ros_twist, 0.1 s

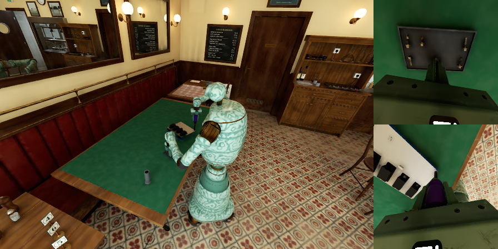R 340 -343 185, 0 1 -100, -87 -50 -1, 37. L 418 94 15, 0 0 -100, -89 46 0, 4. Base. Camera -81 1052 996, 30 -80 -52, -93 -37 4

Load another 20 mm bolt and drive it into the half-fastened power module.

right_twist: {linear: {x: 0.000, y: 0.000, z: 0.000}, angular: {x: 0.00, y: 0.00, z: 0.00}}
right_gripper: {position: 0.027}
left_twist: {linear: {x: 0.000, y: 0.000, z: 0.000}, angular: {x: 0.00, y: 0.00, z: 0.00}}
left_gripper: {position: 0.000}
cmd_vel: {linear: {x: 0.000, y: 0.000}, angular: {z: 0.00}}
